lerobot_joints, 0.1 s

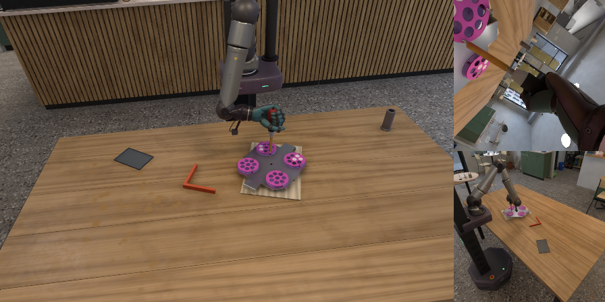R joints 6 49 -15 114 -92 -93 -69, 493 99 193, 75 64 -15, -65 76 -5, 0, tips 36 62 103, 19 35 72, 5 34 71, -9 31 66, -22 31 61. Torso joints 689. Base. Camera 1455 -187 877, -78 5 -62, 10 99 -4
{"j1.pos": 6.0, "j2.pos": 49.2, "j3.pos": -14.6, "j4.pos": 113.7, "j5.pos": -92.4, "j6.pos": -93.1, "j7.pos": -69.4, "grip.pos": 0, "thumb_x.pos": 35.8, "thumb_y.pos": 61.9, "thumb_z.pos": 103.3, "index_x.pos": 19.4, "index_y.pos": 34.6, "index_z.pos": 72.2, "middle_x.pos": 5.4, "middle_y.pos": 33.7, "middle_z.pos": 70.9, "ring_x.pos": -9.1, "ring_y.pos": 30.7, "ring_z.pos": 65.6, "little_x.pos": -22.0, "little_y.pos": 30.6, "little_z.pos": 61.1, "t1.pos": 688.6, "forward.pos": 0.0, "left.pos": 0.0, "turn_left.pos": 0.0}

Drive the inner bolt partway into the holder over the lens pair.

{"j1.pos": 5.8, "j2.pos": 49.1, "j3.pos": -14.8, "j4.pos": 113.6, "j5.pos": -92.4, "j6.pos": -93.1, "j7.pos": -69.0, "grip.pos": 0, "thumb_x.pos": 34.6, "thumb_y.pos": 64.3, "thumb_z.pos": 102.1, "index_x.pos": 20.2, "index_y.pos": 45.6, "index_z.pos": 56.2, "middle_x.pos": 5.6, "middle_y.pos": 43.7, "middle_z.pos": 58.0, "ring_x.pos": -9.2, "ring_y.pos": 40.9, "ring_z.pos": 50.8, "little_x.pos": -20.9, "little_y.pos": 39.8, "little_z.pos": 49.6, "t1.pos": 682.3, "forward.pos": 0.0, "left.pos": 0.0, "turn_left.pos": 0.0}
